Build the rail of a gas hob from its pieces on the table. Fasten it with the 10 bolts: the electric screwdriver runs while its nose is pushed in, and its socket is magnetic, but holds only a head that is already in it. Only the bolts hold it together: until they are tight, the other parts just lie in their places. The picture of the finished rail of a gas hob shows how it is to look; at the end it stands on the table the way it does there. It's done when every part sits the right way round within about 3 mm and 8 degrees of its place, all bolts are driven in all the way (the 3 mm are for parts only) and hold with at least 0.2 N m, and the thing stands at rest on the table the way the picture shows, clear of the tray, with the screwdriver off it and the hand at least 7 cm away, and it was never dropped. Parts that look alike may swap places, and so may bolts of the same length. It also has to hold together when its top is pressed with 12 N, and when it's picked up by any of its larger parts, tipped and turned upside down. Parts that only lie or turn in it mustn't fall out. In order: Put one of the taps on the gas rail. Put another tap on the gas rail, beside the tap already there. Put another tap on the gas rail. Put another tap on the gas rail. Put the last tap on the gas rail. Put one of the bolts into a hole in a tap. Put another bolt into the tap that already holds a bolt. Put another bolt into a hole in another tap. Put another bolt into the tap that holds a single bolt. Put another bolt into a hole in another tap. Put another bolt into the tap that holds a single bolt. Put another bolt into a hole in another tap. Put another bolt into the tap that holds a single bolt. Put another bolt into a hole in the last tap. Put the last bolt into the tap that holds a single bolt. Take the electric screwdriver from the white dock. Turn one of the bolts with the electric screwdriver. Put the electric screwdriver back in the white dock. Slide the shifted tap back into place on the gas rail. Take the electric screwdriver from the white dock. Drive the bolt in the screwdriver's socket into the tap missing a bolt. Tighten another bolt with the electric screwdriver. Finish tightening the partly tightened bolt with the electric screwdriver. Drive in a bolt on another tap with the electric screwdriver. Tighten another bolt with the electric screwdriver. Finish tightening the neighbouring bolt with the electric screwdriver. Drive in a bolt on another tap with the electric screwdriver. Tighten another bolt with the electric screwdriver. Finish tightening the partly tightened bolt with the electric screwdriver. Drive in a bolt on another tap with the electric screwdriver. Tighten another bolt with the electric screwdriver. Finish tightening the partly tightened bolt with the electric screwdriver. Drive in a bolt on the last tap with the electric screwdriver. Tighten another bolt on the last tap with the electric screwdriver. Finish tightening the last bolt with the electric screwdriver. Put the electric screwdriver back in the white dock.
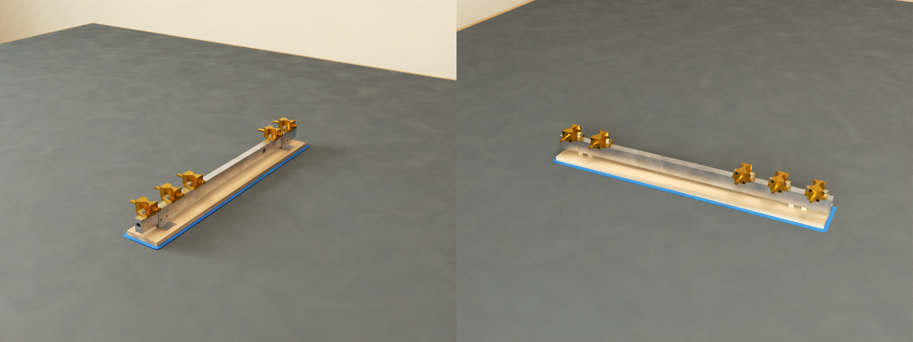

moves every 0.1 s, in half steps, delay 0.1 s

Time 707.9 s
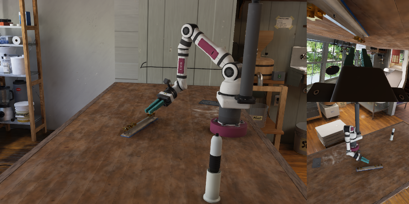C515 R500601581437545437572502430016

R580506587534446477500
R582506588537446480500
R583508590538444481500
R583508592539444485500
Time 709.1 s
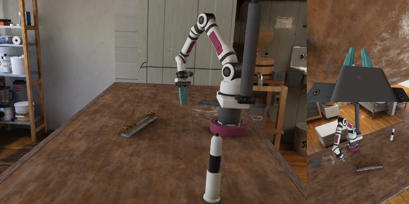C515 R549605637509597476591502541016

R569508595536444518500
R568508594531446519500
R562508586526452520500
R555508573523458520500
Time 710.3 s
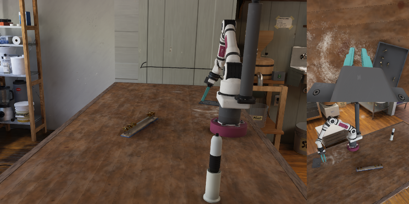C515 R582609682464593508524500597016

R547516563506472520500
R540516550503480514500
R529518536501490507500
R519518524
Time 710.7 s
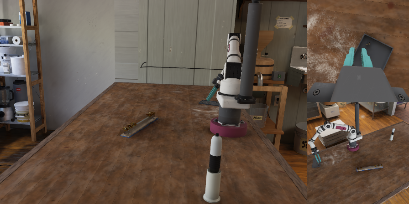C515 R592612694451587502505500600016

R510512513
R503506506
hold
hold
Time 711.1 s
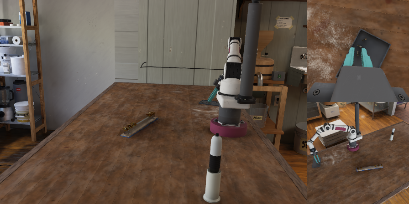C515 R594614696450587503505500600016

hold
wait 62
R501502501501500501493
R501506501
R501510501500500500500
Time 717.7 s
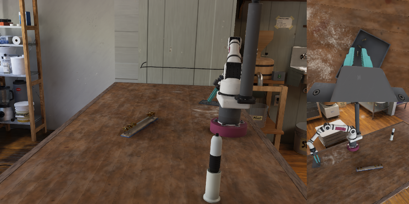C515 R594614696450587503505499600016

R500512500
R500510500
R500508500
R500504500
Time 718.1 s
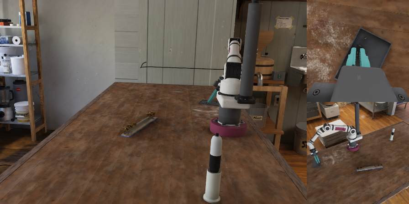C515 R594616696450587503505499600008

hold
hold
R500500500500500500491
hold
hold
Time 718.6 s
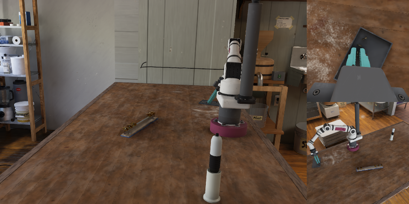C515 R594617696450587503505499600008

hold
hold
hold
hold
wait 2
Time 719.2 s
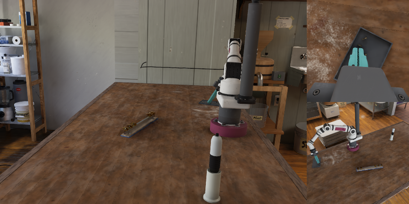C515 R594617696450587503505499600002

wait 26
R504494496
R510492493
R510498493
R506506494
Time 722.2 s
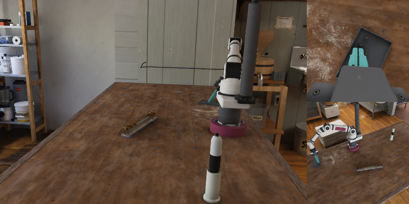C515 R595616696450587503505499600002

R503506497
hold
hold
hold
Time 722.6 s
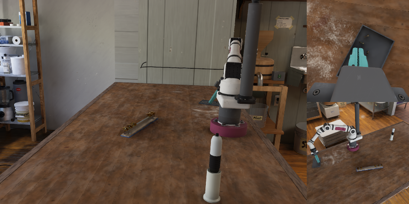C515 R595617695450587503505499600002

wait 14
R500500500500500500514
R500500500500500500510
hold
hold
R501500499500500497500
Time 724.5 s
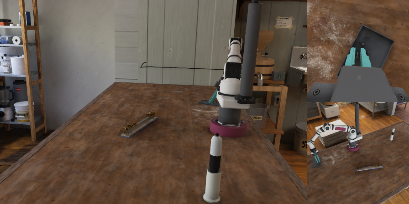C515 R595617695450587503505499600012

R506498500500500486500
R507498501498500476500
R510500501498500467500
R511504500498500462500
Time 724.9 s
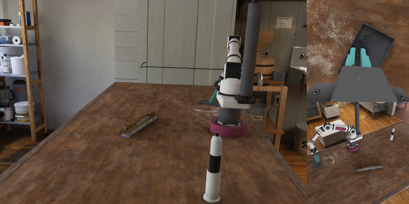C515 R597616695461592502505500600012

R513502501500500460500
R514502500498500462500
R511502500500500466500
R508504500498500473500
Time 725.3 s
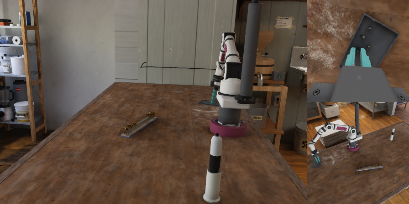C515 R599617695487599501505499600012

R506504500498500484500
R503504500
R500504500
hold
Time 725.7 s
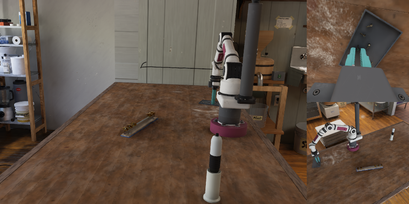C515 R600618695497600501505499600012

hold
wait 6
R499504499501500501494
hold
hold
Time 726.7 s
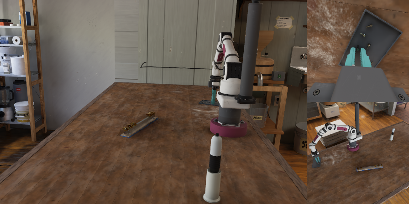C515 R600618695497600501505499600012

R499504499499500501500
hold
hold
R500504500500500500497
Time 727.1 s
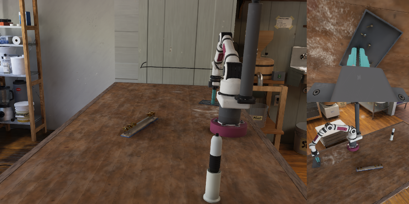C515 R600618695497600501505500600006

hold
hold
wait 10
R500500500
R500496500
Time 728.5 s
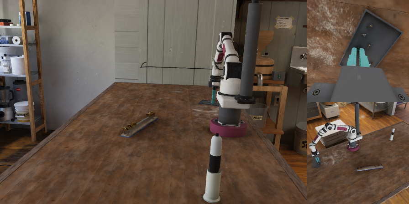C515 R600618695497600501505500600006

R500494500
R499490499
R491480489500502500500
R483468478500506497500
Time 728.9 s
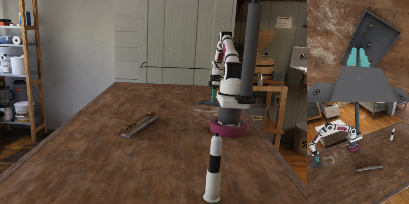C515 R600616694497600501505500600006

R467466459499518493500
R451468438497530486500
R440474424494540480500
R434480416491548477500
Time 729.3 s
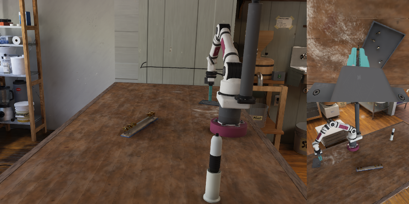C515 R592609684505600500521499598006

R433486415488552475500
R434488413487552476500
R435488412483554478500
R432486409480554480500
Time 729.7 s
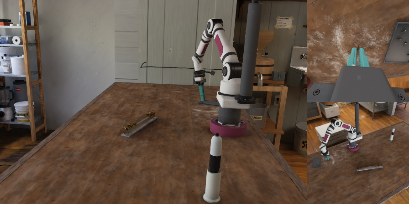C515 R578606667520597489554498584006

R430488409477556480500
R428488410476556482500
R425490410474556486500
R421492409473556488500
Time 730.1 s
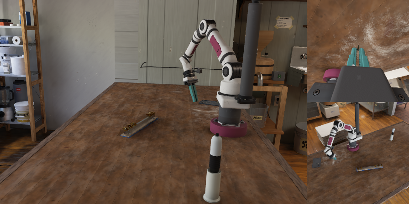C515 R564603649525591466582499557006

R423496408472556489500
R423496408470556493500
R420496410470556496500
R418496412469558498500
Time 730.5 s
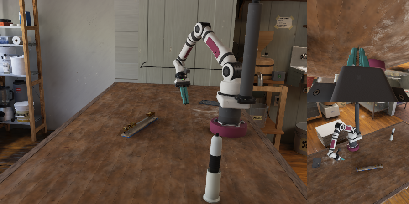C515 R548602630513580442598499521006

R417496410469558500500
R416494412470556505500
R416492415470556507500
R416492418470556510500
